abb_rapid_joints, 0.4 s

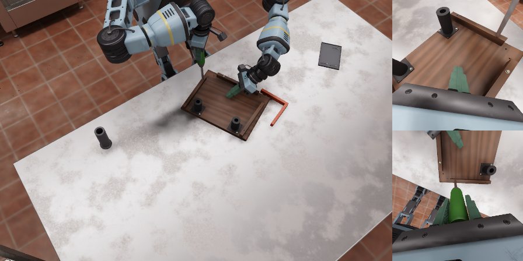R joints 121 41 -82 122 -83 97 -138, 410 -153 967, -1 0 -100, 64 -77 -1, 36. L joints 99 7 -90 56 -58 59 -97, 543 -93 792, -24 -69 -69, -81 53 -25, 0. Torso joints 387. Base. Camera 1117 -696 1961, -39 29 -88, 59 81 1
T_ROB_R: MoveAbsJ [121.0,41.3,-82.2,122.1,-83.2,97.0,-138.2], vmax, fine, tool0;
T_ROB_R: g_MoveTo 36.0;
T_ROB_L: MoveAbsJ [99.2,6.8,-90.0,56.0,-58.5,58.5,-96.8], vmax, fine, tool0;
T_ROB_L: g_MoveTo 0.0;
Set_torso [386.5];
Set_base [0.0,0.0,0.0];

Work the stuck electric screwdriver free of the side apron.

T_ROB_R: MoveAbsJ [121.0,41.3,-82.2,121.7,-83.2,97.0,-138.6], vmax, fine, tool0;
T_ROB_R: g_MoveTo 35.8;
T_ROB_L: MoveAbsJ [98.5,5.9,-91.0,54.3,-59.4,58.6,-97.1], vmax, fine, tool0;
T_ROB_L: g_MoveTo 0.2;
